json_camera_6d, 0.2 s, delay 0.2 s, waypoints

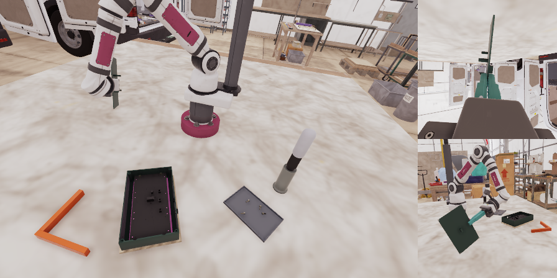R -382 -220 761, -27 -29 92, -96 0 -28, 2. Camera 1258, 10 -78 -62
{"arm": {"position": [-0.382, -0.220, 0.761], "rotation": [-0.081, 0.958, 0.274, -0.959, 0.001, -0.284], "gripper": 0.002}}

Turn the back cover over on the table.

{"arm": {"position": [-0.384, -0.201, 0.777], "rotation": [-0.719, 0.695, 0.012, -0.643, -0.657, -0.394], "gripper": 0.000}}
